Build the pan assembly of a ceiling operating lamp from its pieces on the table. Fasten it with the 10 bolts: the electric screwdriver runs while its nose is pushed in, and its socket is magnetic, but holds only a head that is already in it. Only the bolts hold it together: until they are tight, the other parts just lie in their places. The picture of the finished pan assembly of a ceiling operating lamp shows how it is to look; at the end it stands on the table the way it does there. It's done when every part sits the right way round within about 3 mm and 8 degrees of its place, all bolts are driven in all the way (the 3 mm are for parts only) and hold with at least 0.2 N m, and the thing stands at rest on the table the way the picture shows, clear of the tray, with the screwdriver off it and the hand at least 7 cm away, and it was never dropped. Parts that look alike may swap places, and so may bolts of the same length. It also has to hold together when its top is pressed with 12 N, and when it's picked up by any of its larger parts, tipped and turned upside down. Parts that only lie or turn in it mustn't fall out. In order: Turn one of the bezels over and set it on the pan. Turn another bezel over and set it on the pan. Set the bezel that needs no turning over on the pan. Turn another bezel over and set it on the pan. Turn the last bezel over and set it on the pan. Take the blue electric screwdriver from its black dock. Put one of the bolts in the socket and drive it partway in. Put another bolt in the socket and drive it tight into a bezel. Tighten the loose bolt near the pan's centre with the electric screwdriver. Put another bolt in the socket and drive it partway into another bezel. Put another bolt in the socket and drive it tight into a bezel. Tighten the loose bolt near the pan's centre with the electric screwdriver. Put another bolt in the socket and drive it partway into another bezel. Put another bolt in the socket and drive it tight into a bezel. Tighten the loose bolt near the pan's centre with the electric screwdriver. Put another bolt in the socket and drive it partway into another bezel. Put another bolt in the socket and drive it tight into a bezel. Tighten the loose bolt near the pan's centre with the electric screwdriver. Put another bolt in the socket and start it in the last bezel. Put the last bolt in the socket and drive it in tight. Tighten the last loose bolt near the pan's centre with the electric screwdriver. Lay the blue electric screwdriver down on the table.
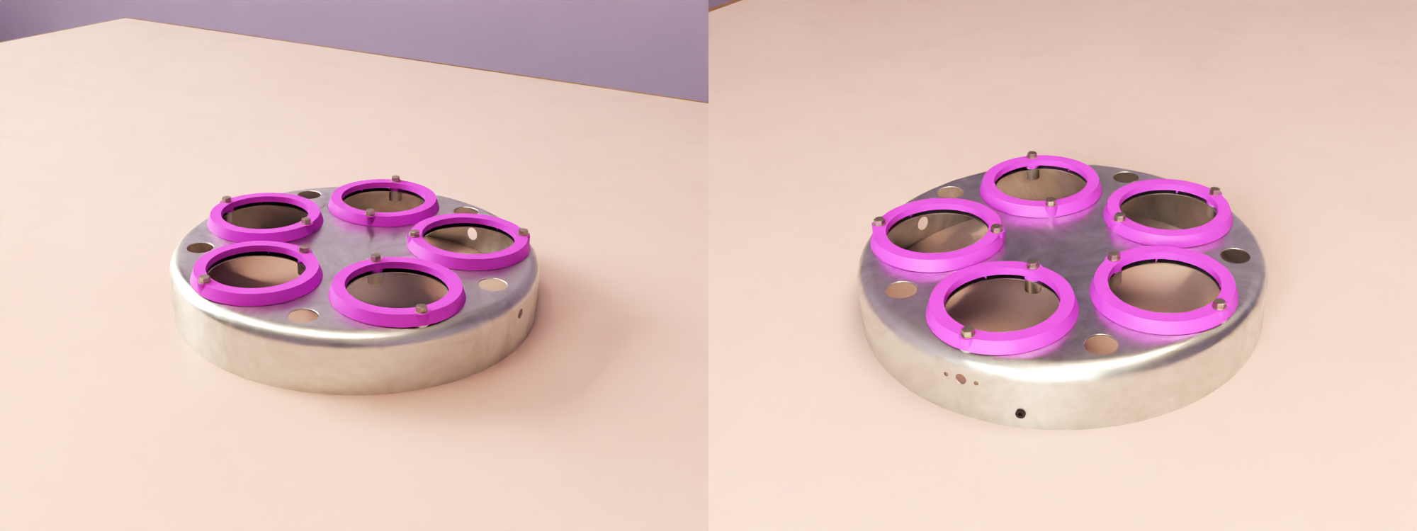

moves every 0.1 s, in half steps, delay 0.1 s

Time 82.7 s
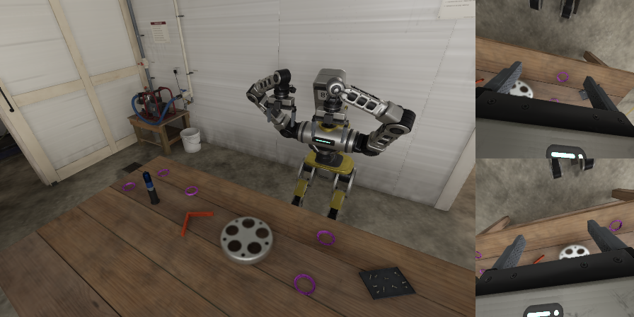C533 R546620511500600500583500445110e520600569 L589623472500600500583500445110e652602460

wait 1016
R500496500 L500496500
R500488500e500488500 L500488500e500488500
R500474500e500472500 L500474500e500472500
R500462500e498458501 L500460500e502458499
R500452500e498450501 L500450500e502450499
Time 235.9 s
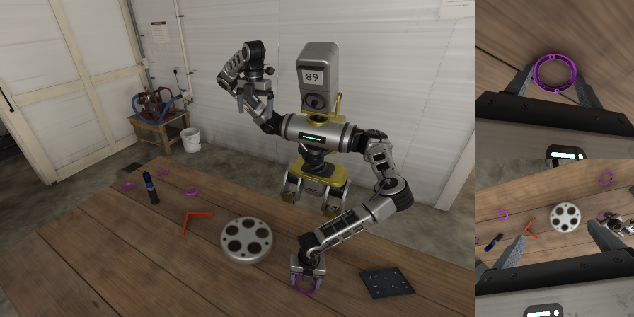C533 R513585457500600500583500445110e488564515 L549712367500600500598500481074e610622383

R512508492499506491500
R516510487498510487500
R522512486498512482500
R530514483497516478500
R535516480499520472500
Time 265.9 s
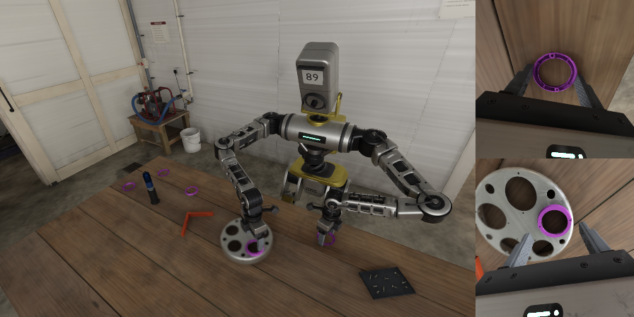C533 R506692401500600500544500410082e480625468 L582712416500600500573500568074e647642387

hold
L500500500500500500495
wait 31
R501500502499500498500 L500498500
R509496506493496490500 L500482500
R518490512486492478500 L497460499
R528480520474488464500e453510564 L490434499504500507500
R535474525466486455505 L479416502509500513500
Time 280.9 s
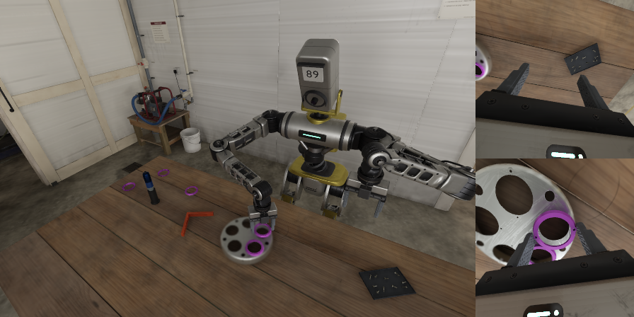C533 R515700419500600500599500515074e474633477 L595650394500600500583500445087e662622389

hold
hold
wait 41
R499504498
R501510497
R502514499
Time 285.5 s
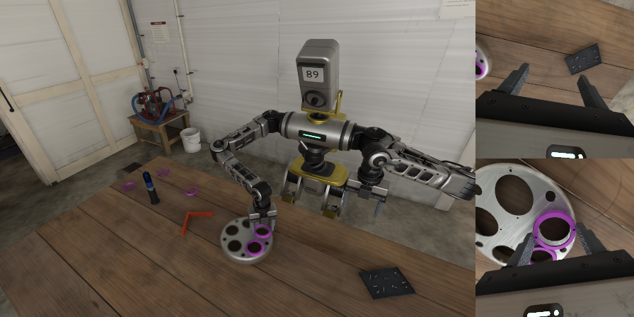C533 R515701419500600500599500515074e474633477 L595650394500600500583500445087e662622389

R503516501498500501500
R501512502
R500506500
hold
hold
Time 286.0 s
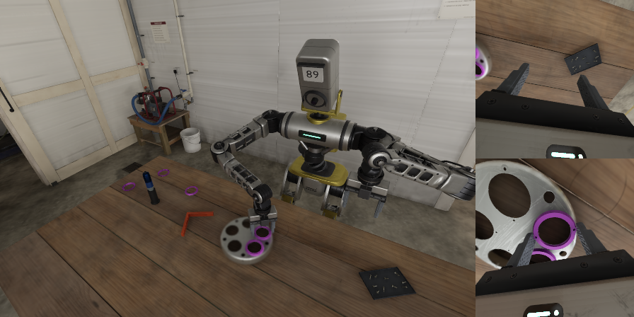C533 R515704419499600499599501515074e474634477 L596650394500600500583500445087e662622389

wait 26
R500502500501502502514
R500502500501502502508
R500502500500500500500
R500500500
R501488502
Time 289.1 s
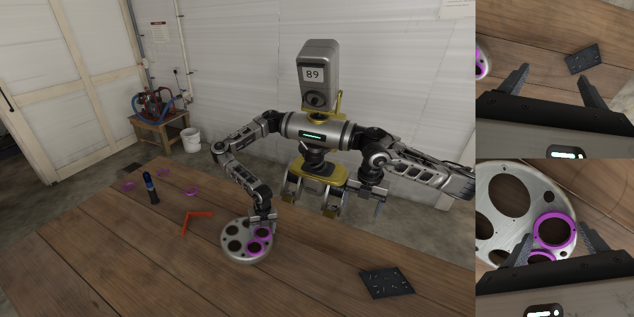C533 R515704419499600500599501514082e475635477 L595650394500600500583500445087e662622389

R501468502
R489452512 L500502500e504492502
R468444528500496500500
R448454544500494500504
R433480558500494500500
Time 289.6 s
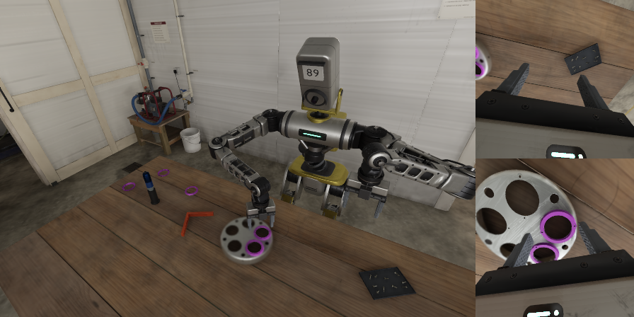C533 R511693423499600499599501516084e469628484 L596650394500600500583500445087e663621390

R426494565500494500500
R425500568502492499500
R426500570502492499500
R427502572501492502500
R427502572501492502503
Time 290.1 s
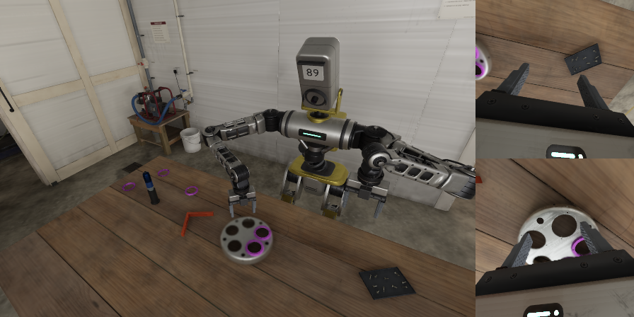C533 R492692441500600499597500522086e462626509 L595650393500600500583500445087e663621390

R428504569502494499500
R427504567502494499496
R425500568500492500500
R425498568500492500497
R424498567501494502500
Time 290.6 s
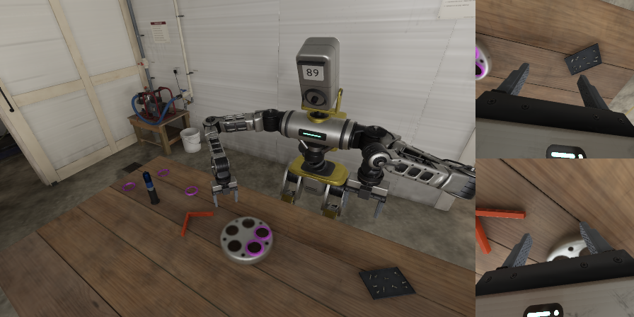C533 R472692460500600499596500529086e463623532 L595650394500600500583500445087e663621390

R425500564501494502500
R426498565500492500500
R426498565500492500500
R426498565500494500504
R426502565501494502500
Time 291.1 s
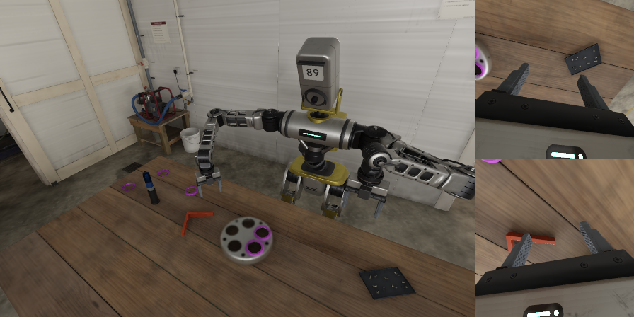C533 R452692477500600499593500535090e467620548 L595650394500600500583500445087e663621390

R429504566501494502500e516500535
R431510567500494500500
R432518564500494500500
R432526561
R435534557500498500503
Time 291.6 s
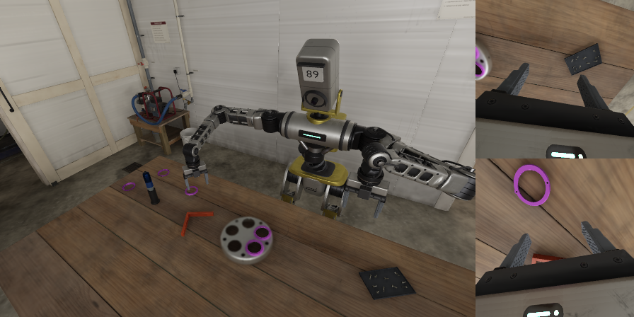C533 R433695495500600499591500541090e471620554 L595650394500600500583500445087e662621390

R445532548
R463524534501500502495
R480514520
hold
hold
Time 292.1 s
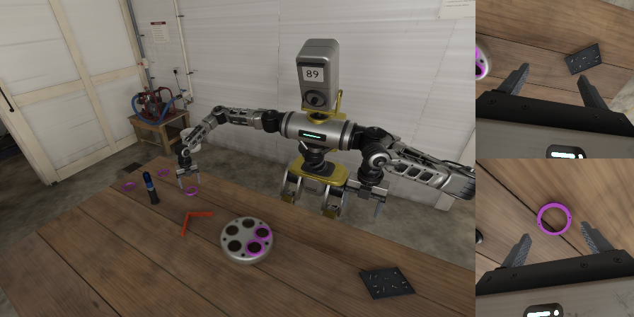C533 R423701505500600500591500541088e470621553 L595650394500600500583500445087e663621390

R500500500
hold
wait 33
R500502500500500500497
R500518500500500500507
R499536503500502500500
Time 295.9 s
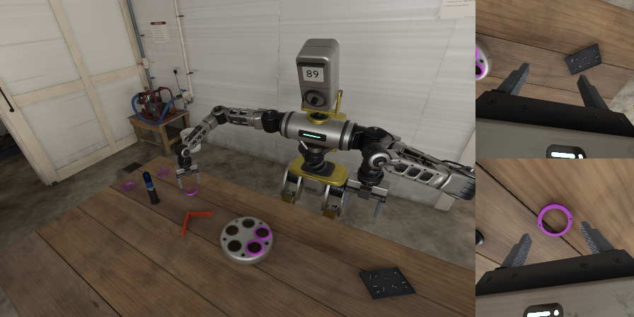C533 R423702505500600500591500541085e470621553 L595650394500600500583500445087e663621390

R499542503
R500536500
R500528500
R499524503500500500503
R499514503
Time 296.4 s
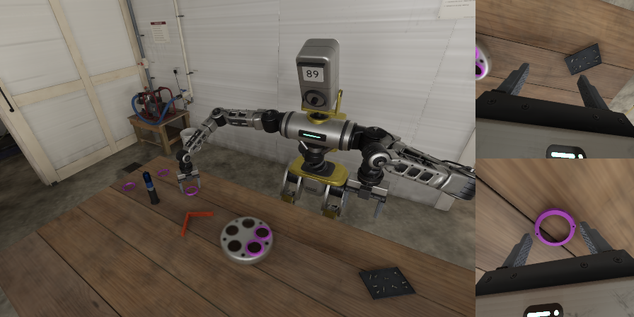C533 R423711505500600500592500540088e469623550 L595650394500600500583500445087e663621390

R498504501500500500496
hold
R500500500500500500495
hold
R500500500500500500495
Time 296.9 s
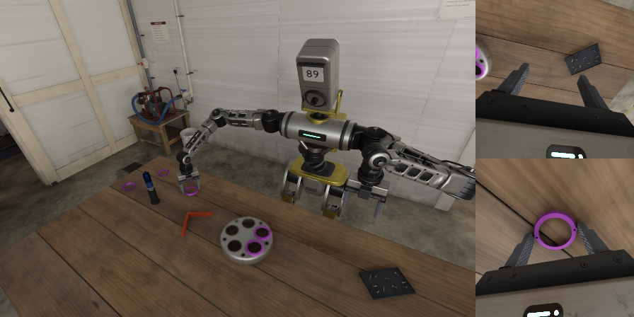C533 R422712505500600500592500540079e469623550 L595650394500600500583500445087e663621390

hold
R500500500500500500495
R500500500
R500500500500500500495
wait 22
R500498500
R499480498
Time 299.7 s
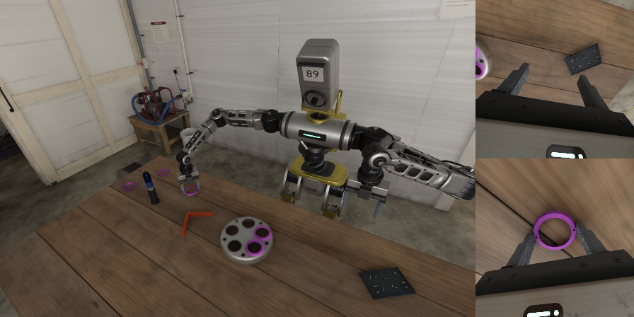C533 R422712505500600500592500540074e469623550 L595650394500600500583500445087e663621390

R501456497
R509430492500498500500 Le503492501
R518414483500492500500
R537424466500484500500
R560448446501474497500
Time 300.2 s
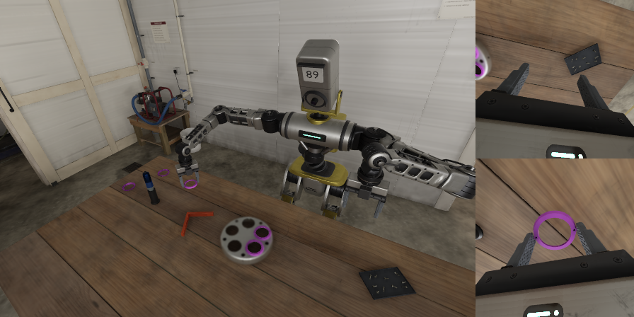C533 R427695501499600500589501545074e471620555 L596650394500600500583500445087e663620390

R575476432501468497500
R580494428500466500500
R580502428500466500500
R579504431499466498500
R579502431499466498500
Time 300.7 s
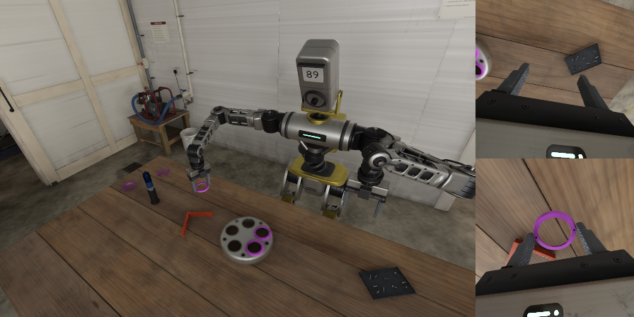C533 R447692483500600500571500570074e469622550 L595650394500600500583500445087e663620390

R580498428500466500500e479506454
R580498428500466500500
R578498430500466500500
R579502434499466498500
R578500432499466498500
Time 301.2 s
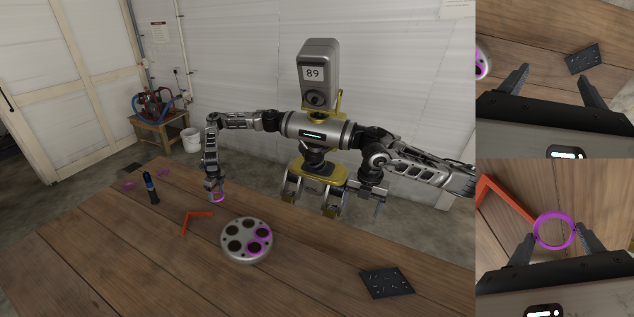C533 R468692464500600500546500589074e463625535 L595650394500600500583500445087e663620390

R578504430500466500500e487514418
R578506425500468500500
R578510425500474500500
R577516428500480500500
R573526436500486500500
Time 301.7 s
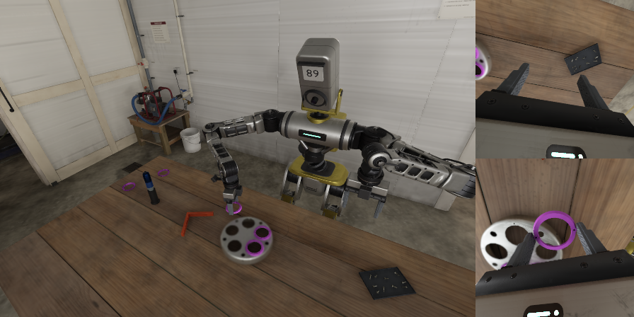C533 R489694445500600500521500598074e462630511 L595650394500600500583500445087e663620390

R568532443499492498500
R552530456e514516438
R535520470
R518508483
R506502494
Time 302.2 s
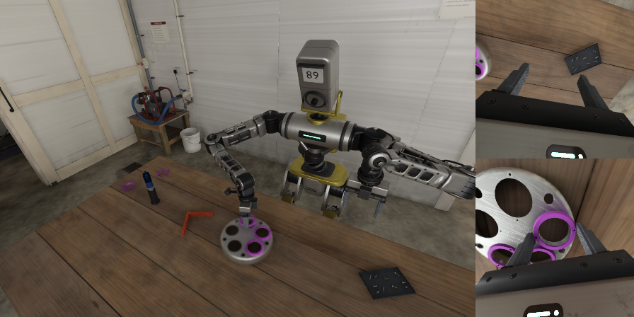C533 R501700434500600500517500599074e465635496 L595650393500600500583500445087e663621390

hold
hold
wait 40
R500504500
R500512500
R500516500
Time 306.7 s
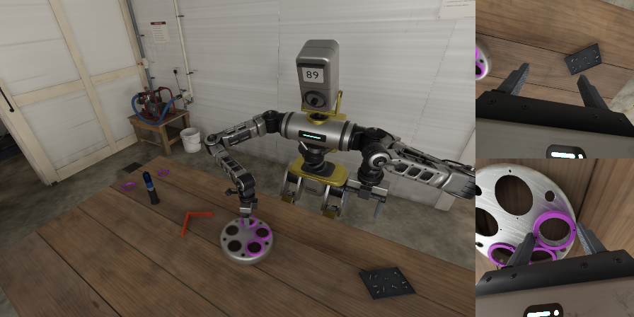C533 R501701434501600500517500598074e466635496 L595650394500600500583500445087e663621390

R500514500498500501500
R500510500
hold
hold
hold
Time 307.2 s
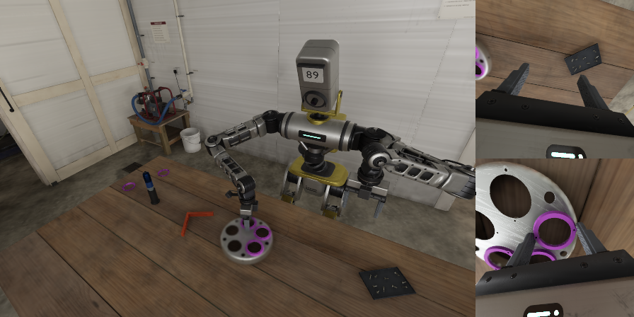C533 R501703434500600499517501598074e466636496 L595650394500600500583500445087e663621390

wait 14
R500500500500500500514
R500500500500500500508
hold
hold
hold
hold
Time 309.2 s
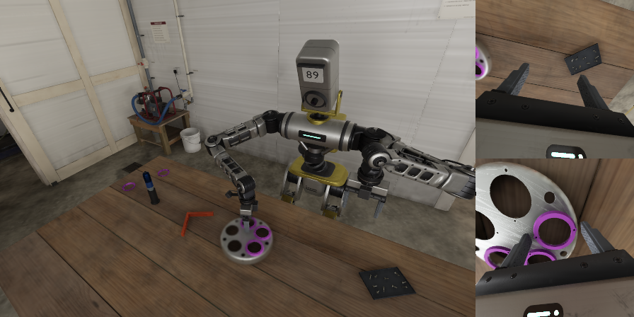C533 R501703434500600499517501598082e466636496 L595650394500600500583500445087e663621390

R500488500
R500470500500502500500
R499446506500514500500
R494426516500532500500
R490420525500552500500
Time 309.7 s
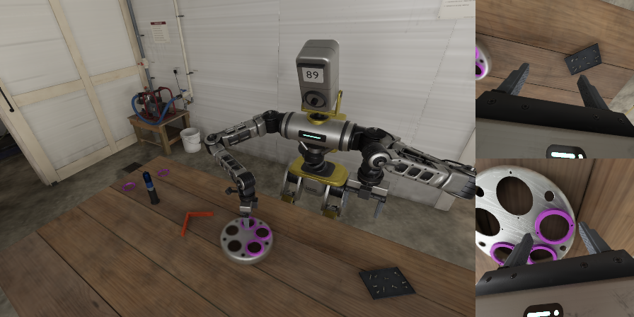C533 R501695435500600499524501597082e464632498 L595650394500600500583500445087e663621390

R488426532502568499500 L500500500
R486434538502576499500
R485438539502578499500
R485442539502580499500e491470542
R485444539500580500500
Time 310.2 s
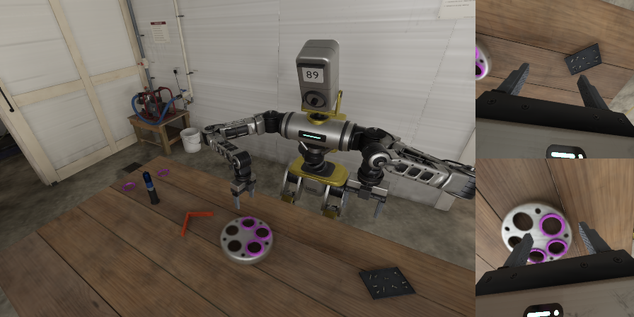C533 R497676444500600499578501562082e462625508 L595650393500600500583500445087e663620390

R485444539500580500500
R485444539502580499500
R484442537502580499500
R485444539502578499500
R486446538502574499500
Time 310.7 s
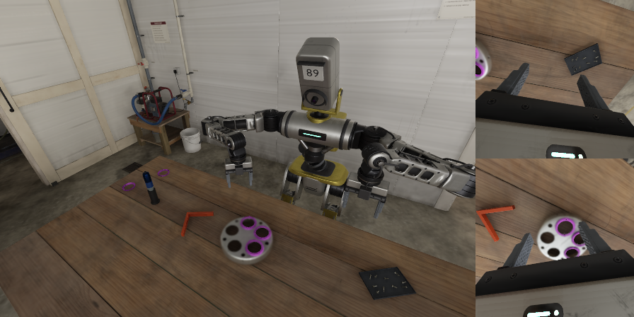C533 R493661455500600499600500493082e461619519 L595650393500600500583500445087e663620390

R487450535500568500500
R490460528500556500500
R494474520502538499500
R498484511502522499500
hold
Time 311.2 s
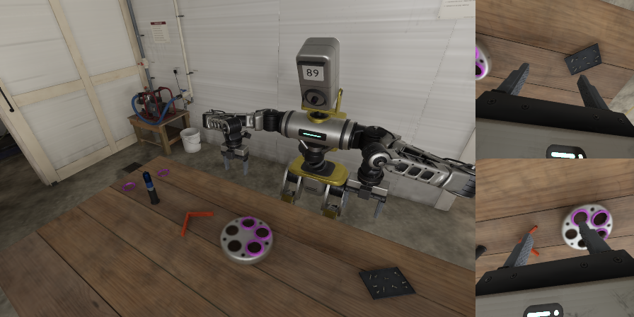C533 R491650462500600500584500446082e461616525 L595650394500600500583500445087e663620390

hold
hold
hold
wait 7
R499500498 L502500499 B499500504
R503500493500498500500 L507500500500498500500 B497500511
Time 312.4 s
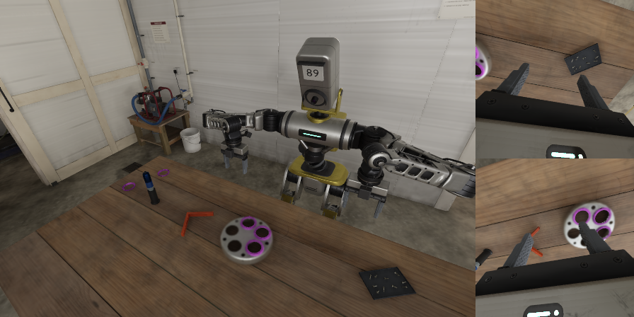C533 R491650462500600500583500445082e461615525 L596650394500600500584500445087e664620390

R506500487501496502500 L516500502500496500500 B494500519
R508500480501494502500e499492477 L523500502500494500500 B492500526
R510500479500494500500 L525500502500494500500 B490500534
R512498478500494500500 L525500505500494500500 B489499541
R512498478498492501500 L523498506500492500500 B487499548
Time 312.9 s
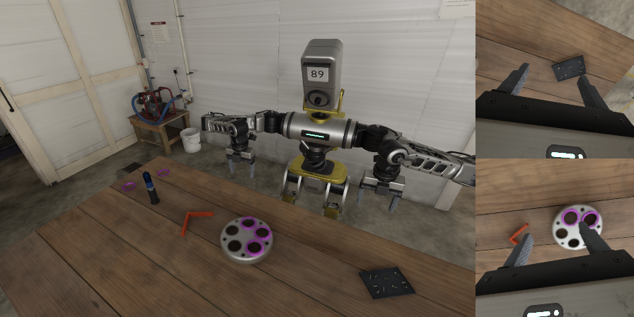C533 R500650451500600500591501458082e462614509 L614650400500600500591500459087e682620406

R511500481498492501500 L523500506500492500500 B485499554
R514500481500494500500 L523500506500494500500 B483499560
R515500483500494500500 L522500507500496500500 B481499565
R513500484 L519500507500496500500 B480499570
R513500487499496498500 L517500508500494500500 B479499574
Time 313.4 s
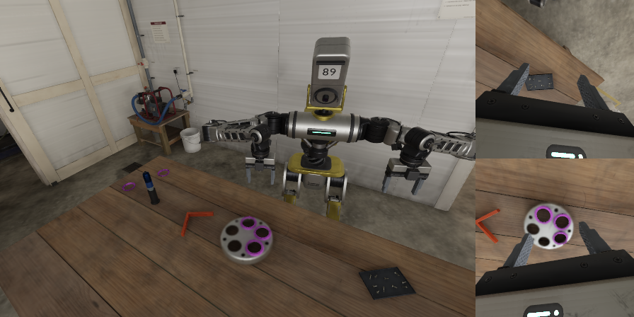C533 R521650436499600500599501486082e469614481 L645650419500600500599500486087e709619445

R512500490499496498500 L513500508 B478499577
R511500491500496500500 L510500508500496500500 B477498580
R508500495500496500500 L509500506 B477498583
R507500496 L507500507500496500500 B476498585
R507500496500498500500 L506500506 B476498585
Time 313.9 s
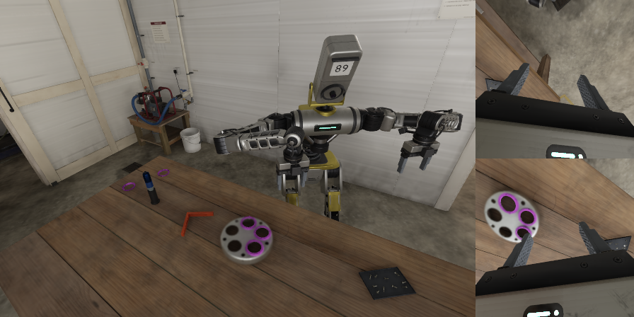C533 R551650428500600500598500519082e486614455 L673650453500600500598500520087e725619498

B476498585
B476498584
B477498582
R497500502 L499500498 B478498580
R494500502499502498500 L497500495500502500500 B478499578
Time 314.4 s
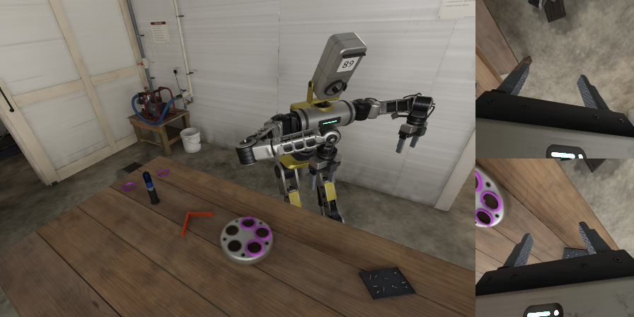C533 R579650431500600500587500549082e510614437 L688650493500600499587500549087e723619552

R493500500 L496500493 B479499574
R491498501500502500500 L496498491500504500500 B480499570
R486500500500504500500 L496500486 B482499565
R482500498500504500500 L495500484502504499500 B483499560
R482500498500504500500 L495500482500504500500 B485499553
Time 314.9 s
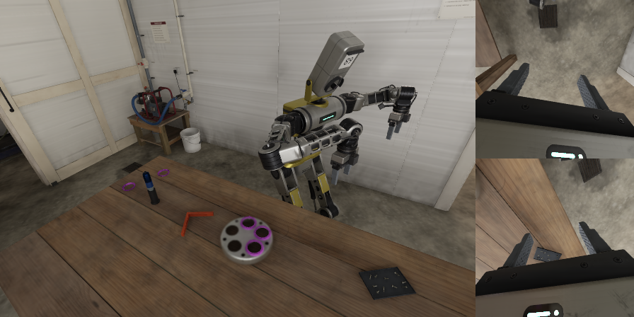C533 R598650440500600500574500567082e529614429 L690650525500600500574500567087e711619589

R482500498500506500500 L496500479500506500500 B487499547
R479502497500506500500 L496500479500506500500 B489500540
R478502495500506500500 L496500479500506500500 B490500534
R476500496500506500500 L497500478500506500500 B492500526
R476500496500506500500 L498500475500506500500 B495500518
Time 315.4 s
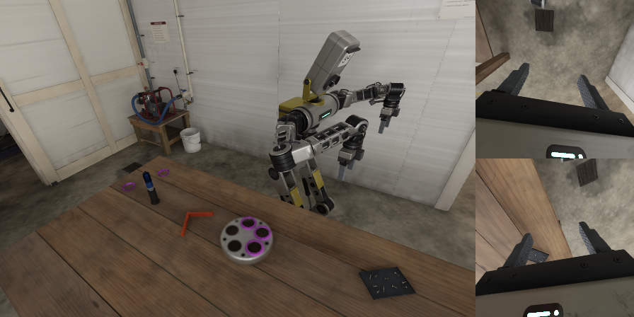C533 R603650445500600499568500574082e536615427 L687650538500600499568500574087e702620604

R475500495500508500500 L497500473500506500500 B497500510
R475500495500508500500 L497500473500508500500 B498500504
R478500495500506500500 L497500478500506500500 B494500500
R483500497500504500500 L498500482500504500500 B487500500
R488500500 B479500500
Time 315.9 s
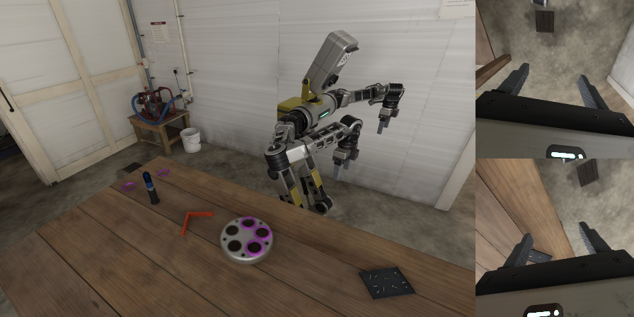C533 R597650447500600500570500571082e529615431 L685650536500600500570500571087e701621602

L497498499500502500500 B471500500
B463500500
L500500500 B456500500
B450500500
B445500500
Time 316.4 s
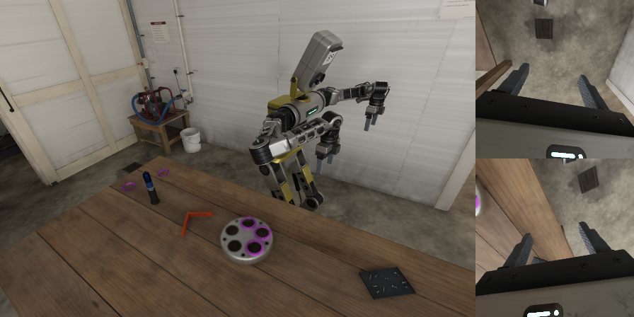C533 R582650461500600499571500571082e514615445 L670650550500600500571500571087e687621615

B440500500
B436500500
B432500500
B430500500
B428500500
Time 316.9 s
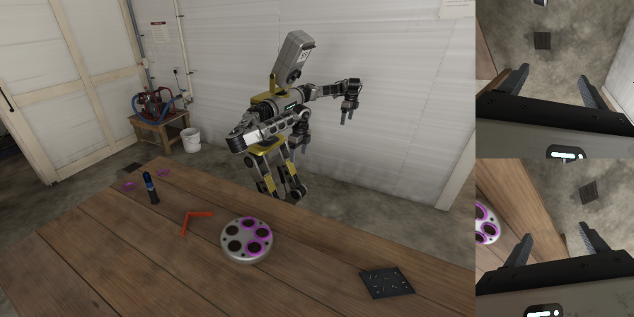C533 R557650486500600499571500571082e489615470 L645650575500600500571500571087e662621640

B428500500
B428500500
B429500500
B431500500
B434500500
